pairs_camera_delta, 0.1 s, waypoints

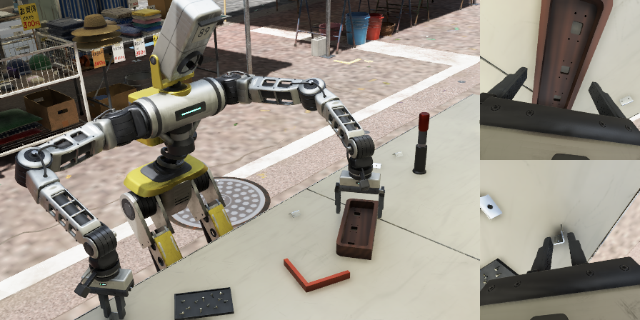R -310 376 1337, 6 90 43, -97 -4 22, 28. L 353 151 1604, 6 90 43, -95 -7 30, 110. Base. Camera 930, -6 -90 -43

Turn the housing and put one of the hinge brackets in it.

R: position x=+0 y=+0 z=+0 grip=-14 | L: position x=+0 y=+0 z=+0 | base forward=+0 left=+0 turn_left=+0.0
